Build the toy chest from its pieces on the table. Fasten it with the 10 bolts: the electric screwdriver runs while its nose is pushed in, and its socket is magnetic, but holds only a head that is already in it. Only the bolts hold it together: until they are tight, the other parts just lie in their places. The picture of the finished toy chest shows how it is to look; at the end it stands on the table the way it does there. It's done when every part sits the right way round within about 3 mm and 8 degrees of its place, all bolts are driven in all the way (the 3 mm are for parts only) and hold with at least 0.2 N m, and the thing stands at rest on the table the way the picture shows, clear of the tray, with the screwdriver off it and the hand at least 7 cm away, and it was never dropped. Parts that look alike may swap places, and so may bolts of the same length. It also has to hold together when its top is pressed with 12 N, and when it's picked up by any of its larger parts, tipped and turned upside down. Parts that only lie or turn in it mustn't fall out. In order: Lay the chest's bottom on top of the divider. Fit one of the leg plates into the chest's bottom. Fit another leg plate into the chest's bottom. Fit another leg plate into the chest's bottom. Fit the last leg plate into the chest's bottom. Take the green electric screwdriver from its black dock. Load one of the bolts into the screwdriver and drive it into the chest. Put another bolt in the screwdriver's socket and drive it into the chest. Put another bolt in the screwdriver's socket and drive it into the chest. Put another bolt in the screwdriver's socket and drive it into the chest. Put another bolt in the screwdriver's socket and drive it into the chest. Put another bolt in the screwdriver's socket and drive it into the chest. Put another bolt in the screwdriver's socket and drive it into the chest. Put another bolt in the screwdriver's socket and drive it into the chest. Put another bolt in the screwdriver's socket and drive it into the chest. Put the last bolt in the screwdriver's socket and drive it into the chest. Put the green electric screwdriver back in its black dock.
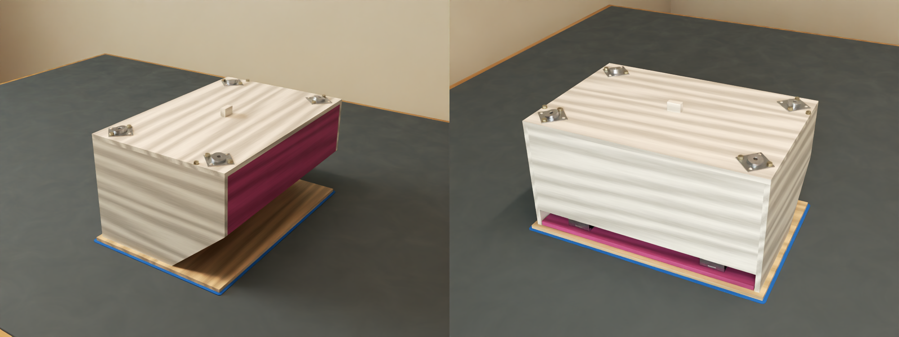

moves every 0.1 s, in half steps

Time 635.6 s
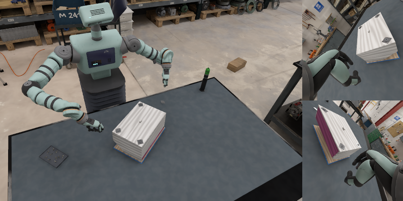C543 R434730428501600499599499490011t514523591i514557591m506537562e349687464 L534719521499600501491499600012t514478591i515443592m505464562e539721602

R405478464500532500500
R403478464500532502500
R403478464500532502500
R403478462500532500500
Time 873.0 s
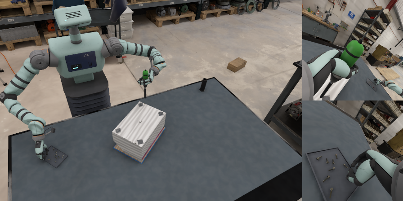C543 R358779417519598497491499400001t515529590i515549592m505536562e291726486 L492696498408523468466494594000t512465603i517460604m504462602e512705605

R498498502
hold
hold
hold
hold
hold
hold
hold
hold
hold
hold
hold
hold
hold
Li498520487
hold
hold
Li498519488
Lt507482492
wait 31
Li498518489
R502500500t500499500i500501500
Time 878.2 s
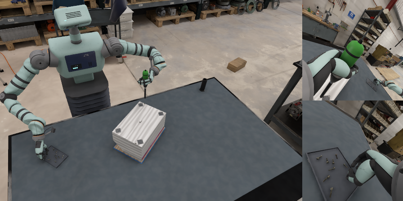C543 R358780417519598497491499400001t515529590i515549592m505536562e291726486 L492696498408523468466494594000t512465603i517461603m504462602e512705605

R510502496500502498500 Lt507482492
R516506492500504498500t500498500i500502500
R520512490500506500500
R518514492500506500500
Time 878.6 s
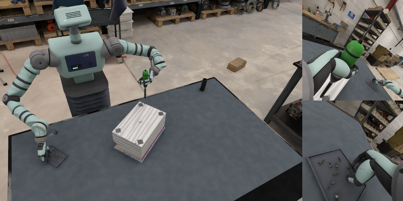C543 R361782415520598497487499401003t515528590i515551592m505536562e295729485 L492696498408523468466494594000t512465602i518461603m504462602e512705605

R510512496
R502510500
R498504502500496500500
R496500504500486500500
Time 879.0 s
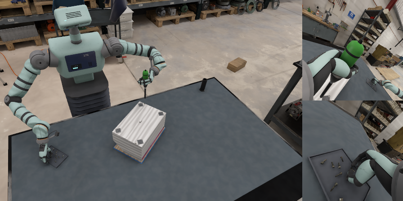C543 R362784415520598497489500401004t515527590i515551592m505536562e297730485 L492696498408523468466494594000t512465602i518461603m504462602e512705605

R498500504500472500500
R498498506500462500500
R498496508500456500500
R498496508500454498500
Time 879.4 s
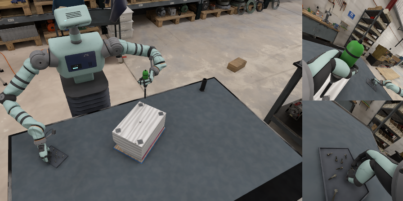C543 R363785416519598503519500402004t515527590i515551592m505536562e293724483 L492696498408522468466494594000t512465602i518461603m504462602e512705605

R496496508500454498500
R494498508500454498500
R494496508502452498500
R494496508502452500500
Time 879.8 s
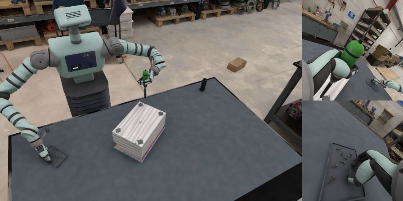C543 R362785418517598510552500415004t515527590i515551592m505536562e289714477 L492696498408523468466494594000t512465602i518461603m504462602e512705605

R492494506500454500500
R492494506500454500500
R492496506500454500500
R492496506502454500500
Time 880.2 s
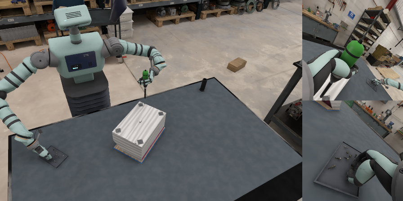C543 R360785420512598515578500438004t515527590i515551592m505536562e291706472 L492696498408523468466494594000t512465602i518461603m504462602e512705605

R494496504502454498500
R494496504500452498500
R492496504500452498500
R492496504500454500500
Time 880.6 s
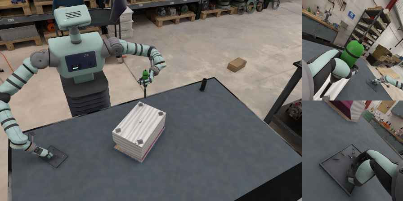C543 R359785421507598519595499469004t515527590i515551592m505536562e294711471 L492696498408523468466494594000t512465602i518461603m504462602e512705605

R492496502500454500500
R492496502500456500500
R492496502500462500500
R494496502500472502500 Lt508482492
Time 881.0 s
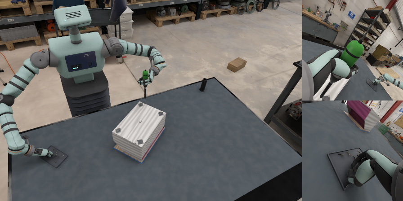C543 R357784421501598520600499497004t515527590i515551592m505536562e300714468 L492696498408523468466494594000t512465602i518461603m504462602e512705605

R496492500500486502500
R494484496
R494476492
R492476484500500500500t500502500i500499500
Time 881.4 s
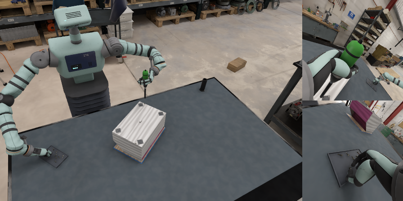C543 R356782420499598520600500504004t515527590i515551592m505536562e301712466 L492696498408523468466494594000t512465603i518461603m504462602e512705605

R491484476t500504499i500496499m500500499
R494492478t501507497i501494497m500500497
Rt501508496i501493496
Rt501506498i501495498m500500497
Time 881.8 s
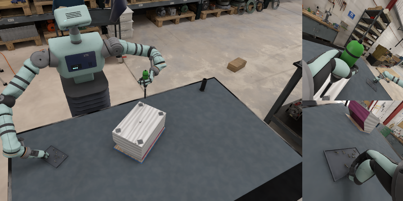C543 R355780416499598521600500504000t515533588i516546589m505536560e304712464 L493696498408523468466494594000t512465603i518461603m504462602e512705605

Rt499496503i499503503m500500502
Rt499495503m500500502
Ri499504502
Rm500500502
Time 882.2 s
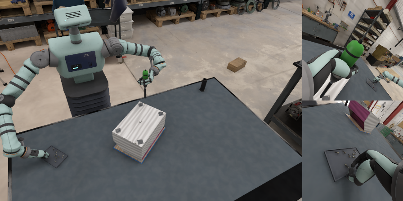C543 R355780416499598521600500504000t515530590i515549592m505536561e304712465 L492696498408523468466494594000t512465603i518461603m504462602e512705605

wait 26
Lt508481491
hold
hold
Lt508482492
hold
hold
hold
hold
R500498502500502500500
R502502506500506500500
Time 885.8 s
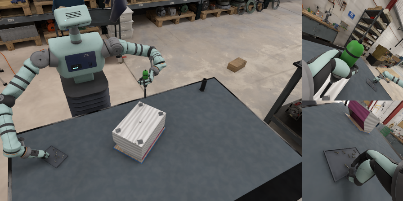C543 R356780416499598521600500502000t515530590i515549592m505536562e304712465 L492696498408523468466494594000t512465602i518460603m504462602e512705605

R506508512500510500500
R510514514500514500500
R508516512500514498500
R504514508
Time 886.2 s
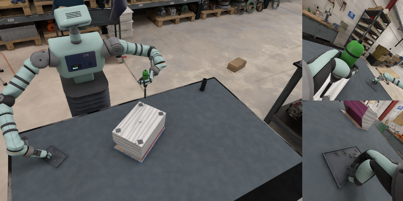C543 R358784418502598521600500493000t515530590i515549592m505536562e302713467 L492696498408523468466494594000t512465602i518460603m504462602e512705605

R502510504
R500508504
hold
hold
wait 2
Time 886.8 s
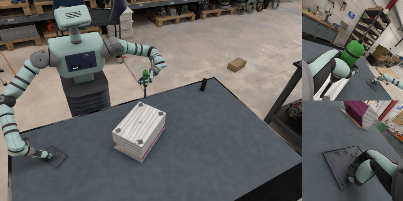C543 R358785419502598521600499493000t515530590i515549592m505536562e303715467 L492696498408523468466494594000t512465602i518460603m504462602e512705605

hold
hold
hold
R498500502
R498502500
Rt500499501
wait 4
R498500502t499500500i500499500
R498498502t500503499i501497499m500501499
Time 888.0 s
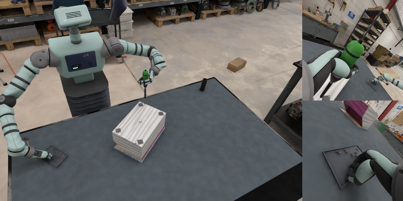C543 R358785419502598521600499493000t515530590i515549591m505536562e303715467 L492696498408522468466494594000t512465602i518460603m504462602e512705605

Rt500505498i501495498m500500497
Rt501506498i501495498
Ri500496498m500500497
Rm500500497
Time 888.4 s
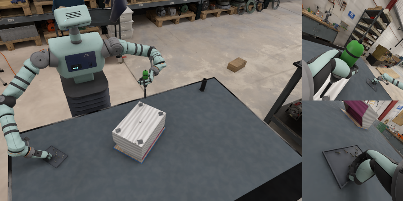C543 R358786419502598521600499493000t515534589i516545590m505536559e303715467 L492696498408523468466494594000t512465602i518460603m504462602e512705605

Rt500503499i500496499
Ri501496499m500500497
Rt500504498
Ri501496498m500500497
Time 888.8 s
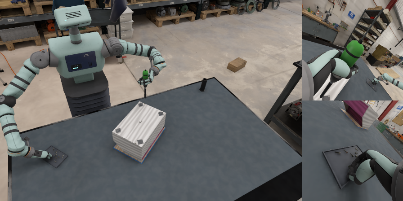C543 R358785419502598521600499493000t515534589i516545591m505536556e303715467 L492696498408523468466494594000t512465602i518460603m504462602e512705605

Rt500505498
hold
Rm500501499
Rm500501499
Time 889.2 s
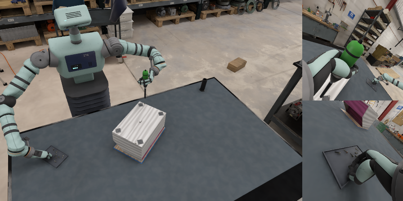C543 R358785419502598521600499493000t515534589i516545591m505537553e303715467 L492696498408523468466494594000t512465602i518460603m504462602e512705605

hold
Rm500501499
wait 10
Ri500495497
hold
hold
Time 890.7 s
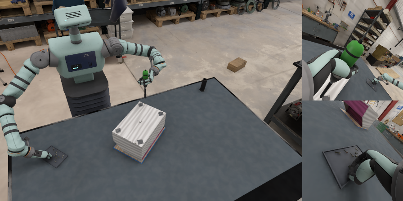C543 R358785419502598521600499493000t515534589i516545591m505538553e303715467 L492696498408523468466494594000t512465602i518460603m504462602e512705605

hold
hold
hold
hold
Ri501495497
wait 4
R500496502 L492496500498502496500
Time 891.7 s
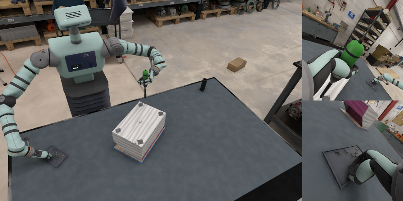C543 R358785419502598521600499493000t515534589i516545591m505538553e303715467 L492696498408523468466495594000t512465602i518460603m504462602e512705605

R500494502 L486498498496504494500
R500488502 L474502495490508492500
R500482502 L462504493486510488500
R504476500e494482494 L448508491482514484500
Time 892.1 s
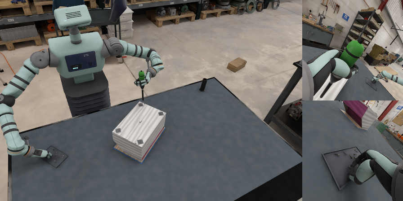C543 R358783419502598521600500493000t515534589i516545591m505538553e302714467 L486697496408526472472505596000t512465602i518460603m504462602e511709603

R508470500 L438510491480518480500
R512462502 L434510489478518478500
R516458502500498500500 L432510487476518479500
R522456502 L432510487476518479500
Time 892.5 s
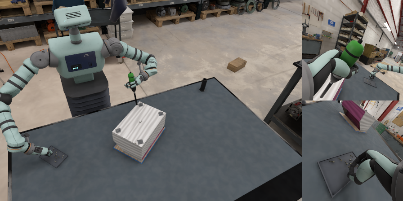C543 R362775419501598520600500494000t515534589i516545591m505538553e300709466 L471701493409536479488525596000t513465602i518460603m504462602e510717596

R526454503500498500500 L434510487476518479500
R526454503500498500500 L434510489476520481500
R528454503500496500500 L434508489476520481500
R528456503 L434508489476518479500
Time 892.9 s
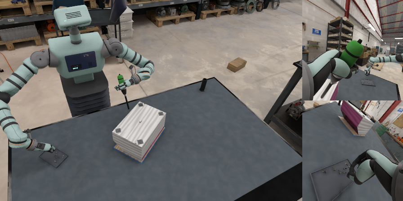C543 R368766419501598520600500496000t515534589i516545591m505538553e300705463 L456704491413546485507543590000t513465602i518460603m504462602e507725586

R528456501 L436510487476518479500
R528456503500498500500 L434510487476518479500
R528456503500496498500 L432508487476518479500
R528456503 L434510487476520479500
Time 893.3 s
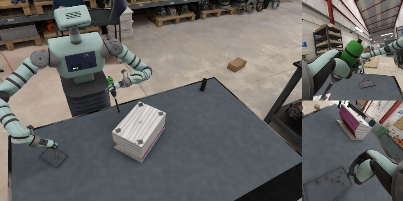C543 R374757419501598520600500498000t515534589i516545591m505538553e302701461 L441707487419557487527556578000t513465602i518460603m504462602e504730575

R526456503502498500500 L436510487476520479500
R526454503 L436512487476518479500
R528454503500498500500 L436512489476518479500
R528454505 L436510489476518479500
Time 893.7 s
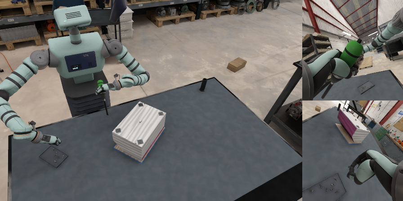C543 R380747419500598521600500499000t515534589i516545591m505538553e305697458 L427711484426566487546564562000t513465602i518460603m504462602e499734563

R528454505500498498500 L436510487476518479500e469512443
R528454503500496498500 L434510487476518479500
R528454503 L432508487476518479500
R528454503500498500500 L432510489476518479500
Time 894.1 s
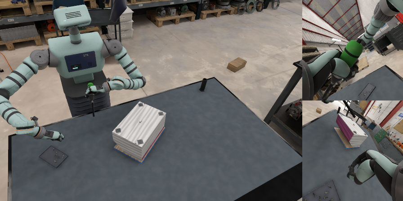C543 R386739419500598521600500501000t515534589i516545591m505538553e308694456 L414714482434573484562565544000t513465602i518460603m504462602e492735550

R528456503 L434510489476518479500
R528456501500498500500 L436510489476518481500
R528454501500496500500 L438510491478518480500
R528454503 L446508493480516482500e465498457
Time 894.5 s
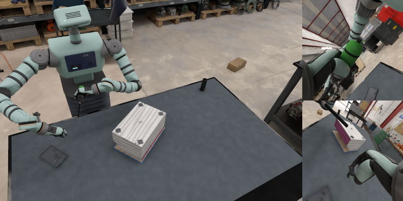C543 R393729419500598521600500503000t515534589i516545591m505538553e313690453 L398718478444580478577560521000t513465602i518460603m504462602e485734538

R528454503e526474487 L458506495484512486500
R530454505500498500500 L472504499488508490500
R530454505 L484500500492504494500
R528456505498498500500 L494498502
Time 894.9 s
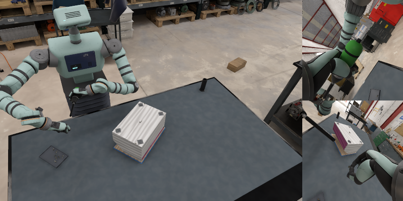C543 R399719419499598521600500504000t515534589i516545591m505538553e318684451 L392719477447581475581557512000t513465602i518460603m504462602e480734533

R528456505 L500496502500500498500
R522462506500498500500
R516470504 L500496504
R512478504
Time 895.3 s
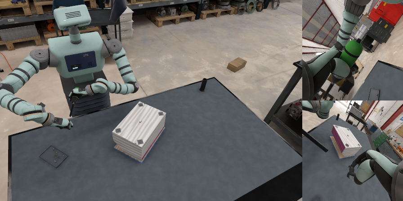C543 R404712420499598521600500506000t515534589i516545591m505538553e322681449 L392719477448582475582556512000t513465602i518460603m504462602e480734533

R508484504
hold
hold
R500498502500498500500
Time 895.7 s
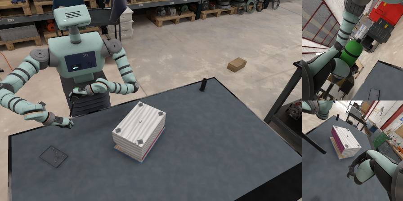C543 R404711420499598520600500506000t515534589i516545591m505538553e323680449 L392719477448582475582556512000t513465602i518460603m504462602e480734533

hold
R500496504t500504498
hold
hold
hold
hold
hold
hold
hold
hold
hold
hold
hold
hold
Lt507482492
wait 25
L502496502498500500500
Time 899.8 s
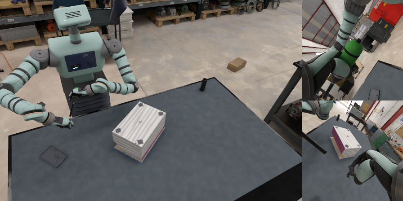C543 R404711420499598521600500506000t515534589i516545591m505538553e323680449 L392719477448581475582556512000t513465602i518460603m504462602e480734533

R500496508 L502496504498500504500
R500496512 L500494504496500508500
R500496518 L498494504494500514500
R501496526 L498494502492498520500
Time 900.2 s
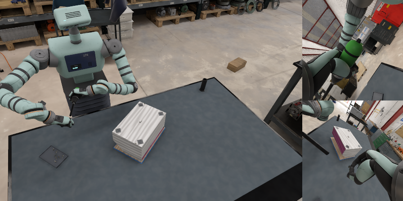C543 R404711422499598520600500506000t515534589i516545591m505538553e322680449 L391719477441576473576564511000t513465602i518460603m504462602e478737536

R499496530 L496494502491498524500
R497494530 L496494504491498526500
R497496530 L498494504491498526500
R499498532 L498494502490498522500
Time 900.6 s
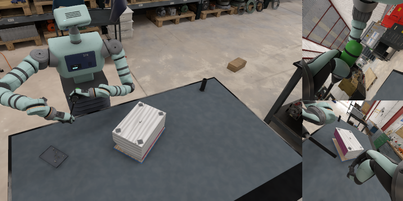C543 R403711428499598520600500506000t515534589i516545591m505538553e318680450 L390718477428561467563578507000t513465602i518460603m504462602e472744544

R499498530 L498496502492498516500
R499498528 L500496502496498512500e490512510
R501496528
R501496526
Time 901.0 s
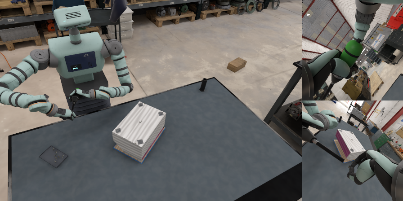C543 R403711433499598520600500506000t515534589i516545591m505538553e315680451 L390717477424554465556582505000t513465602i518460603m504462602e469747547

R500496520
R500496516
R500496512
R500498510
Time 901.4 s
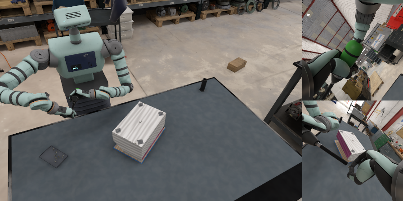C543 R403711437499598520600500506000t515534589i516545591m505538553e314680452 L390717477424554465556582505000t513465602i518460603m504462602e469747547

hold
Rt501504499
hold
hold
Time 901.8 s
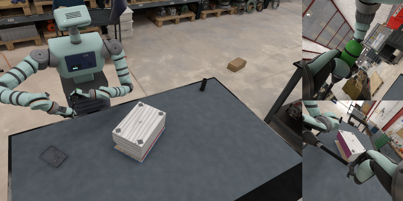C543 R403711437499598521600500506000t515534590i516545591m505538553e314680452 L390717477424554465556582505000t513465602i518460603m504462602e469747547

hold
hold
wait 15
Rt500503498
hold
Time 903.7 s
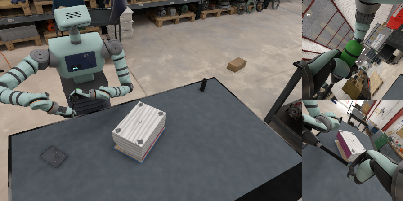C543 R403711437499598521600500506000t515534590i516545591m505538553e314680452 L390717477424554465556582505000t513465602i518460603m504462602e469747547

hold
Lt506482492
hold
hold
hold
Lt507482492
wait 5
R502496506
R502494508
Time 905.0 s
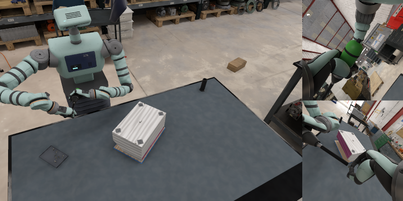C543 R403711437499598521600500506000t515534590i516545591m505538553e314680452 L390717477424554465556582505000t513465602i518460603m504462602e469747547

R504494508
R504494508500500498500
hold
R500496506
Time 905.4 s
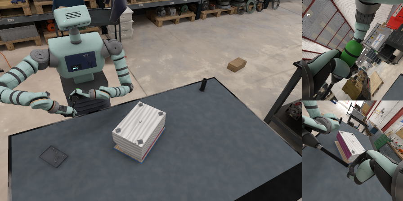C543 R404711438500598521600499506000t515534590i516545591m505538553e314680452 L390717477424554465556582505000t513465602i518460603m504462602e469747547

hold
R500496506
hold
hold
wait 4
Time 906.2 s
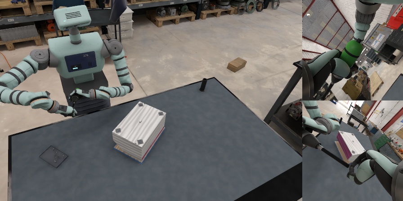C543 R404711439500598521600499506000t515534590i516545591m505538553e313680452 L390717477424554465556582505000t513465602i518460603m504462602e469747547

R500496504500500498500
R500496504500500494500
R498498504500500492500
R498496504500500492500
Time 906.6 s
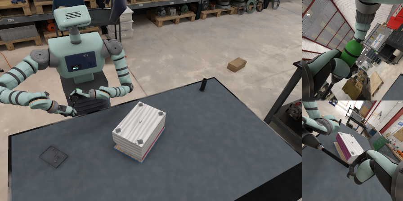C543 R403711439504598521600495506000t515534590i516545591m505538553e312681452 L390717477424554465556582505000t513465602i518460603m504462602e469747547

R500496504500500492500
R502498502500500494500
R502498502500500500500
R502498504500500508500
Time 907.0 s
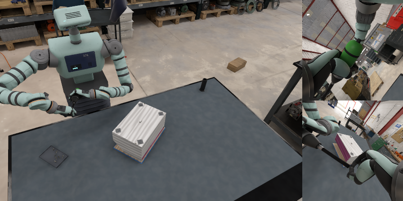C543 R403711439506598521600493506000t515534590i516545591m505538553e311682453 L390717477424555465557582505000t513465602i518460603m504462602e469747547

R502498504498500512500
R502496504498500512500
R500496504498500510500
R498496504498502510500
